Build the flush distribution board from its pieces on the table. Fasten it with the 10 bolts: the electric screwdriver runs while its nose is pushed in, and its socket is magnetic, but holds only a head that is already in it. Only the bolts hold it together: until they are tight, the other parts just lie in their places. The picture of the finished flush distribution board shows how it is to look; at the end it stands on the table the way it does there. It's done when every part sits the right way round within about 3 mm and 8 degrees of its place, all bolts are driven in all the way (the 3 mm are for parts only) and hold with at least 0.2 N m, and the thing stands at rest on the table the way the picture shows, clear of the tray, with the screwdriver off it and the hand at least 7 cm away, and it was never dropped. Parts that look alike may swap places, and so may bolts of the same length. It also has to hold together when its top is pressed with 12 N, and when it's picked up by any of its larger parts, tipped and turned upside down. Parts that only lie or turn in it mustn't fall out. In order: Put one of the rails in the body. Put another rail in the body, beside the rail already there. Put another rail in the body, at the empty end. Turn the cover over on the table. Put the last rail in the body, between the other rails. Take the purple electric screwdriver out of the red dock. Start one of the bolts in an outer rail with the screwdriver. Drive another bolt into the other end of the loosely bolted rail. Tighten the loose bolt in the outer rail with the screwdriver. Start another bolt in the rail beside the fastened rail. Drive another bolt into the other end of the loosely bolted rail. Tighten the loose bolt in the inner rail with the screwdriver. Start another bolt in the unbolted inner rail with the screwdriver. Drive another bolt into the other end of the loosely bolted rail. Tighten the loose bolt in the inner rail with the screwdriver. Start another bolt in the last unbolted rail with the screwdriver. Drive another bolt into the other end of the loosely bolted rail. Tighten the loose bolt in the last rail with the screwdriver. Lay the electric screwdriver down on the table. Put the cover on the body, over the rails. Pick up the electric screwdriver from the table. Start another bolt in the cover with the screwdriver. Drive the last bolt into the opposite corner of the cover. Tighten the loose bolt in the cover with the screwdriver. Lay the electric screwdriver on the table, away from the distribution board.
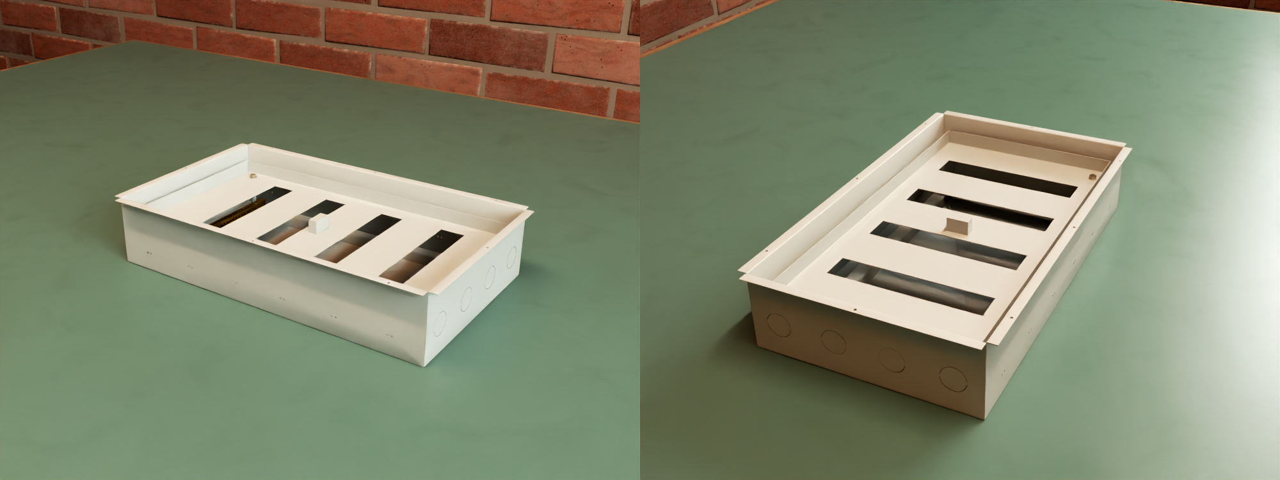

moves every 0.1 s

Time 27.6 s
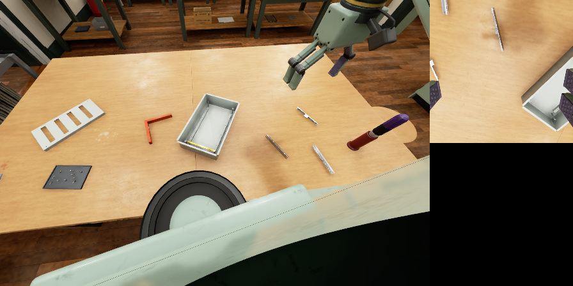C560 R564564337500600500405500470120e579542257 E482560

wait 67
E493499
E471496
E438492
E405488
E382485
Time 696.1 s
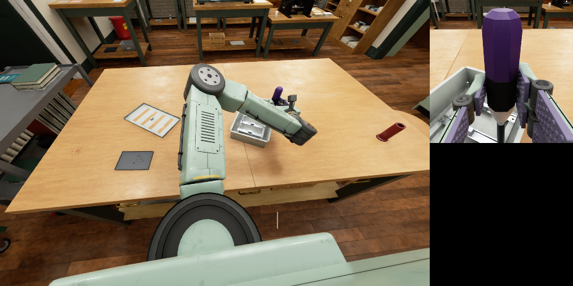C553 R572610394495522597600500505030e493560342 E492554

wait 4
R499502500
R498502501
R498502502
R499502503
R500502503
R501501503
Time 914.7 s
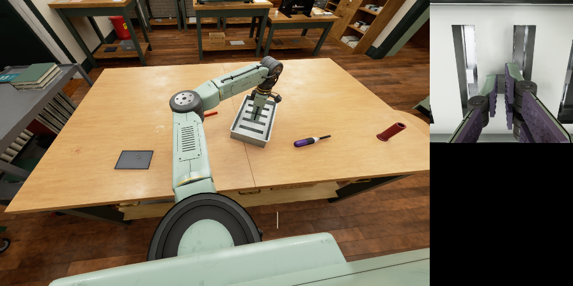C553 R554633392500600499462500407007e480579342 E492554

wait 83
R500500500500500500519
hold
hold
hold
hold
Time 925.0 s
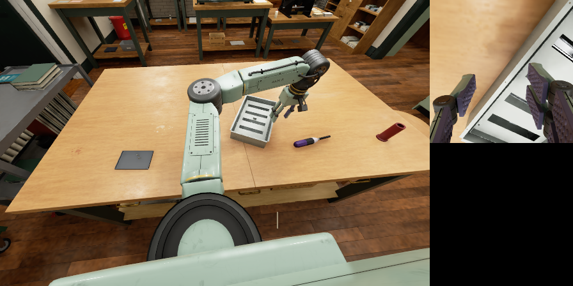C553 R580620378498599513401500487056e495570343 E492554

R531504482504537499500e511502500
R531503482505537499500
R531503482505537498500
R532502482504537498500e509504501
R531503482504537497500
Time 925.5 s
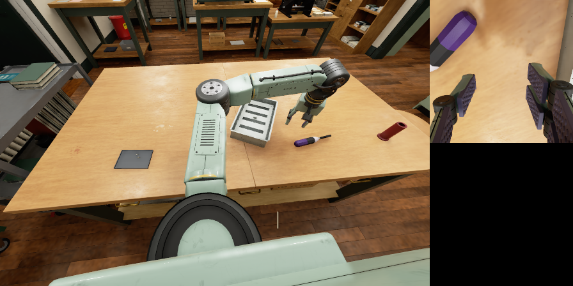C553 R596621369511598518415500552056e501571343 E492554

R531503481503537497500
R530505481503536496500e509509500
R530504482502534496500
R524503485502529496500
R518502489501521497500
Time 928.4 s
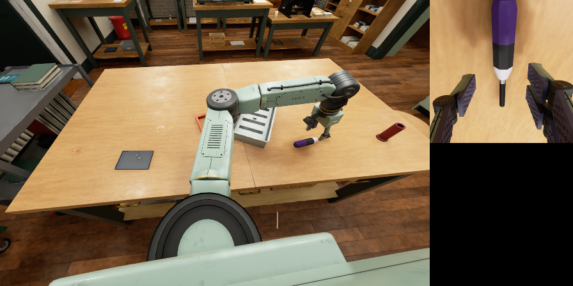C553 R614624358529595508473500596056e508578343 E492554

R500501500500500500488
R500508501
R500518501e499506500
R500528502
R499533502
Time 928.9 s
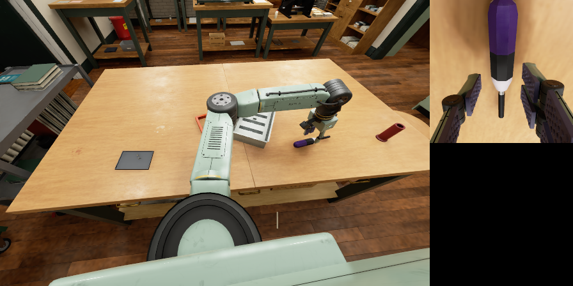C553 R614633358529595508473500596044e507581343 E492554

R499531501
R500523500
R500513499
hold
hold
hold
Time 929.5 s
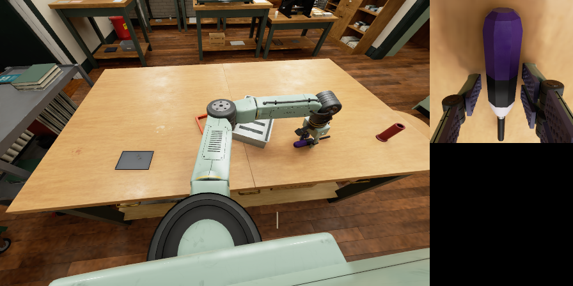C553 R614641358529595508473500596044e507587343 E492554

hold
R500497500
R500498501
R501501501
R501504501
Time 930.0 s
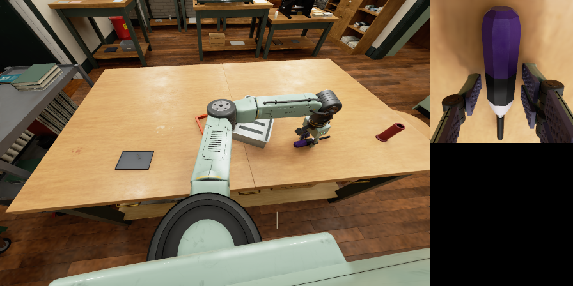C553 R614641358529595508473500596044e507587343 E492554

R501504501
R500503501
R500503500
R500500500
R500499500
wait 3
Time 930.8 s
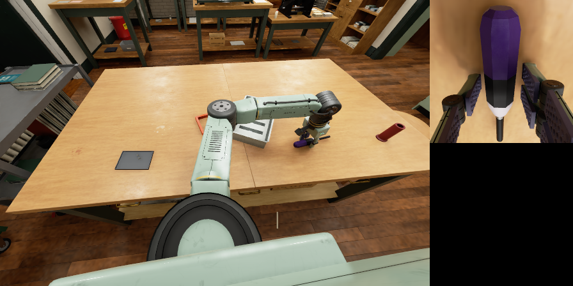C553 R614641359529595508473500596044e507587343 E492554

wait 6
R500500500500500500460
R500499500501500500460
R500499500501500500460
R500499500500500500462
hold
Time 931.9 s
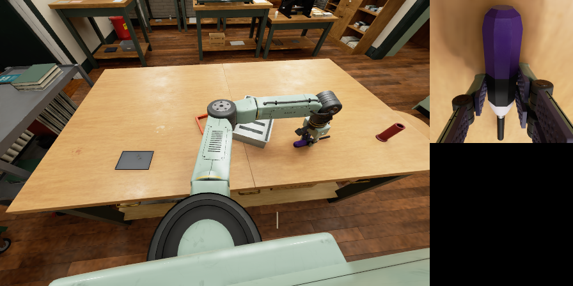C553 R614641358529595508473500596030e507587343 E492554

hold
hold
hold
hold
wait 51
R499499500
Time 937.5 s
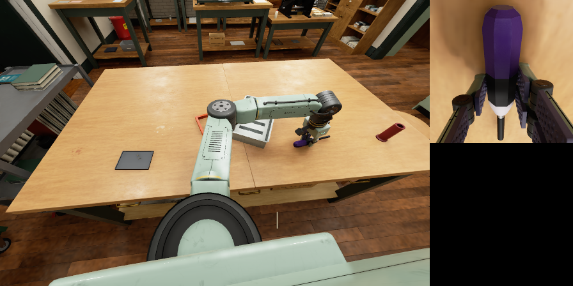C553 R614641358529595508473500596030e507587343 E492554

R499491500
R498482499
R487476498500500501500
R472476497500501502500
R459479497499502502500e464489501
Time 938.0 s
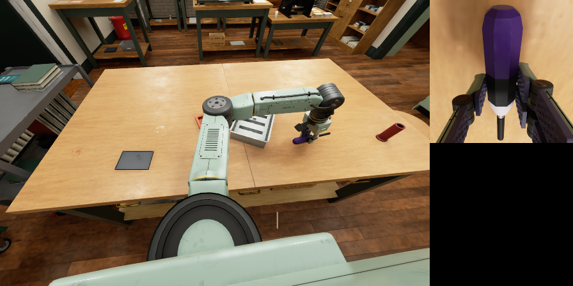C553 R608633358528596508473499596030e502584343 E492554

R451482497499502502500
R448484496499502502500
R447485495499502503500e455493495
R448486495498502503500
R447486495498502503500
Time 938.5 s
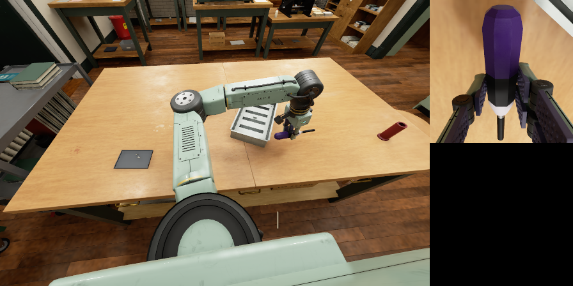C553 R582623356524597506477499597030e479578341 E492554

R446486496499502503500e456493487
R445489496499502503500
R444490497499502503500
R446493496499502503500e458498480
R445494496499502504500
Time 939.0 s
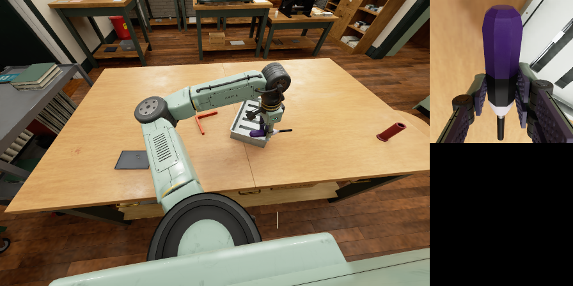C553 R553619354520598505480499598030e455578332 E492554

R446494496499502504500
R445495496499502503500e461500472
R445496496499502503500
R445496495499502503500
R446497495499502503500e467502467
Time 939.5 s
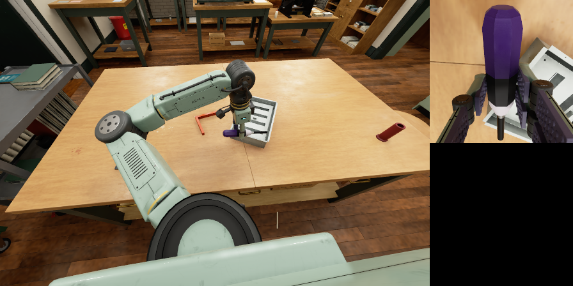C553 R525617352515599503483499599030e435580317 E492554

R446498496499502503500
R445497496499502503500e470492462
R447496496499502503500e472482459
R447496495499502503500e475486460
R446496495499502503500e479495461
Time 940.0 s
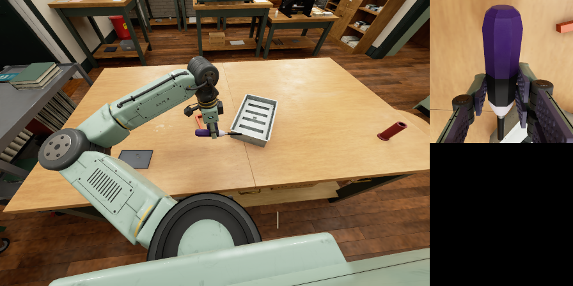C553 R496614350510599501487500599030e419575297 E492554

R446495496500502503500e481483459
R447496496500501503500e484483460
R446492497500501503500
R446495496500502503500e490490465
R446496497500502503500e493481465
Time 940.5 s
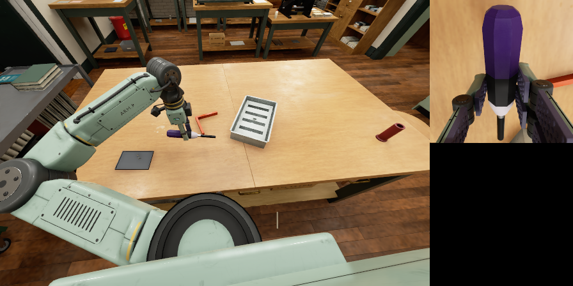C553 R468614348506600501490500600030e412571277 E492554

R444496496500502504500
R446496496500502503500e496495473
R448498497500502503500
R448499496499501503500
R448500496500501503500e498500482
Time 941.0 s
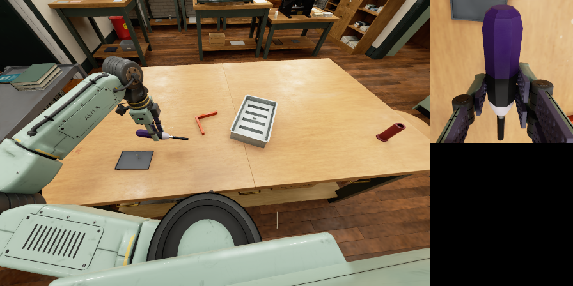C553 R440612346501600500494500600030e409568262 E492554

R449501497500502503500
R450501497500502504500
R448503496500502504500e499501488
R446504495500502503500
R446505495500502503500e500501491
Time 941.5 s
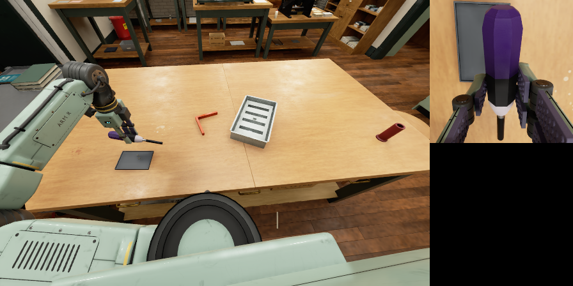C553 R412614344496600500498500600030e409569255 E492554

R447506496500502503500
R448507498500502504500e500501498
R448508498501501504500
R449509498501501504500e500502502
R458512497500502503500
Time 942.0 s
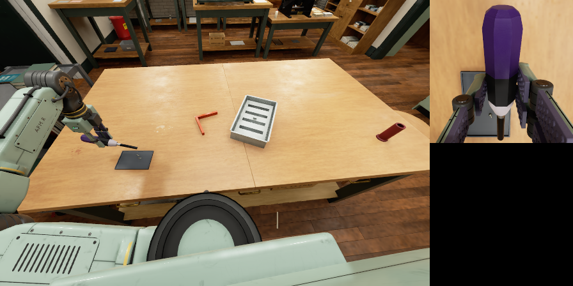C553 R385618342491600500500500600030e409570254 E492554

R469516498
R484518500
R495518501
R500512501
R501504501500500501500
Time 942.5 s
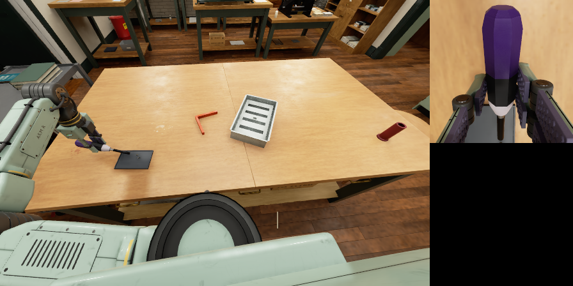C553 R376627341489599500502500600030e408574255 E492554

hold
hold
hold
R500501500
hold
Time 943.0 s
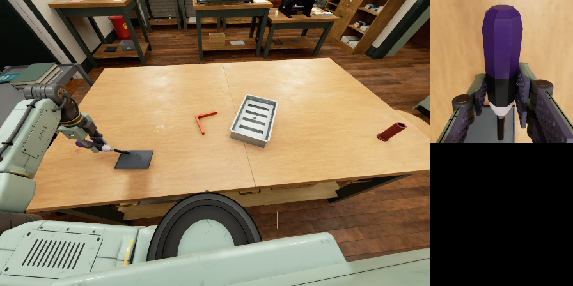C553 R376627342489599500502500600030e408574255 E492554

hold
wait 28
R501499499
R503499499
R505500498
R505500499
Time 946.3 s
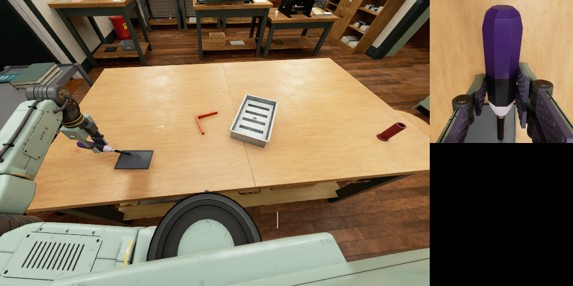C553 R377627341489599500502500600030e408575254 E492554

R505501500
R505501501
R505502500
R505502500
R504501500
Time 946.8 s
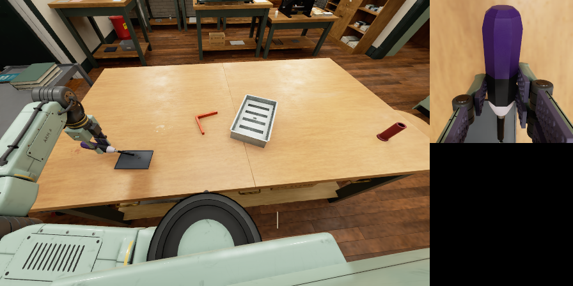C553 R380629341489599500502500600030e408576254 E492554

R503501500
R502501499
R500499500
hold
R500498500
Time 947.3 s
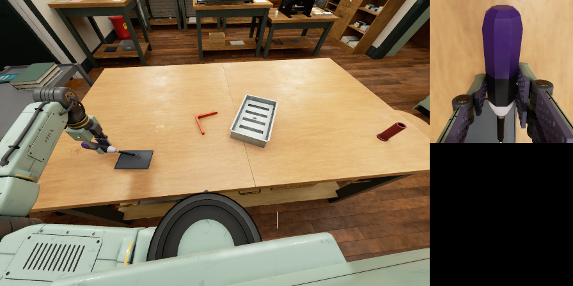C553 R380629341489599500502500600030e408576254 E492554

hold
hold
hold
hold
R500499500
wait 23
R501499500
R503499500
R506500499
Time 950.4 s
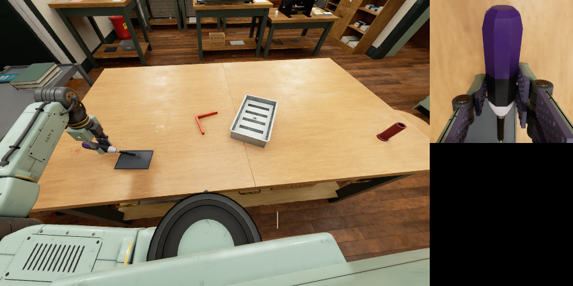C553 R381629341489599500502500600030e408576253 E492554

R507500499
R507500500
R509500501500501500500
R512500502500503500500
R514499503500505501500
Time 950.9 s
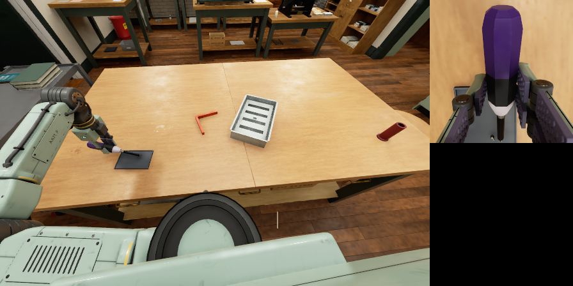C553 R386629342489599500505500600030e408577253 E492554

R516499504500506501500
R517500505500506500500
R517501505500506500500
R514500504500505500500
R511500503500504501500e500497500
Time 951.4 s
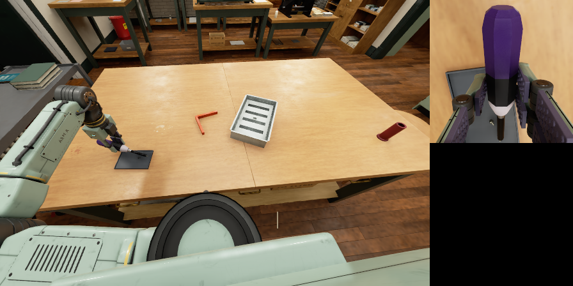C553 R394629344490599501515500599030e408577253 E492554

R507500502
hold
hold
hold
hold
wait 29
